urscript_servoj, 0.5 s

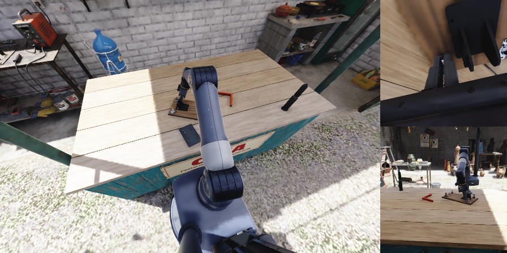R joints 7 67 46 18 61 -76, 709 -25 801, 14 25 -96, -87 49 0, 5. Torso joints 455. Base. Camera 10 131 1469, 54 -18 -82, -31 -95 0
servoj([0.1301, 1.1765, 0.8064, 0.3077, 1.0611, -1.3253])
rq_move(243)
set_torso([0.455])
set_base([0.000, 0.000, 0.0000])

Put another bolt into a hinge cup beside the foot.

servoj([0.1297, 1.1844, 0.8056, 0.3085, 1.0541, -1.3272])
rq_move(255)
set_base([0.000, 0.000, -0.0002])
